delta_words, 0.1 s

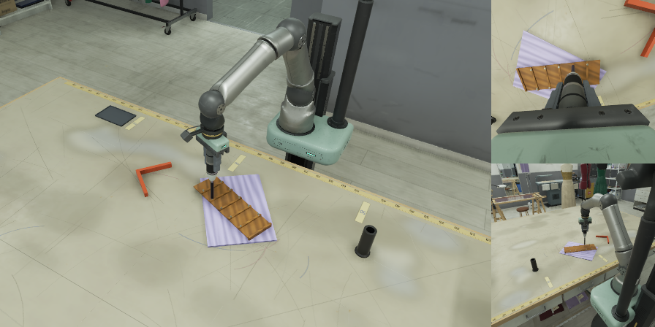R -62 850 997, 0 100 1, -64 0 77, 36. Base. Camera 1030, 3 65 76, 100 -5 0

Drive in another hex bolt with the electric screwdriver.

R down 3 near 1 tipaway 0 close 36
